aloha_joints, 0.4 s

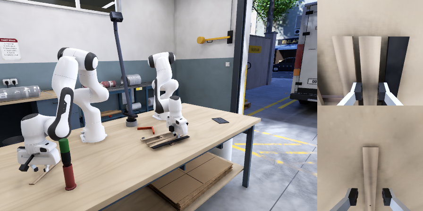R joints -20 28 -29 139 39 21 -39, 328 -747 798, 0 0 -100, -70 -71 0, 42. L joints 55 31 -18 130 17 23 107, 493 69 793, 0 5 -100, 99 -12 0, 26. Camera 1359 -818 1316, -74 63 -23, 65 76 -3
[0.957, 0.532, -0.316, 2.265, 0.288, 0.410, 1.867, 0.32, -0.343, 0.483, -0.514, 2.423, 0.681, 0.368, -0.674, 0.52]

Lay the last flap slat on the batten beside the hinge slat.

[0.957, 0.533, -0.316, 2.264, 0.287, 0.411, 1.867, 0.00, -0.402, 0.542, -0.445, 2.398, 0.746, 0.330, -0.719, 0.52]
